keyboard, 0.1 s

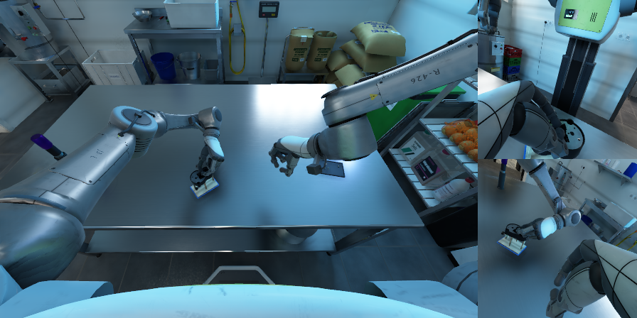R 127 459 318, -10 99 -4, -61 -3 79, 0, tips 18 39 122, 19 62 124, 6 47 80, -11 43 72. L -143 573 372, -48 64 -60, -71 12 69, 0, tips 18 -42 122, 19 -58 123, 7 -48 68, -11 -47 60. Base. Head 0 52. Camera 661, 0 79 61, 100 0 0

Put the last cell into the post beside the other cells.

-
